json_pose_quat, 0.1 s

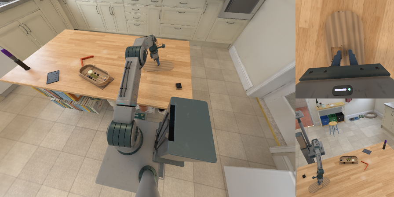R -28 -721 44, -36 -9 -93, -24 97 0, 24. Base. Head -80 58. Camera -65 81 667, 9 -52 -85, -99 -17 0
{"arm": {"position": [-0.028, -0.721, 0.044], "rotation": [0.188, 0.117, -0.975, 0.022], "gripper": 0.024}, "base": [0.000, 0.000, 0.000], "head": [-1.397, 1.014]}

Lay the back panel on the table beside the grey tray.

{"arm": {"position": [-0.033, -0.718, 0.030], "rotation": [0.175, 0.108, -0.978, 0.024]}, "head": [-1.395, 1.014]}
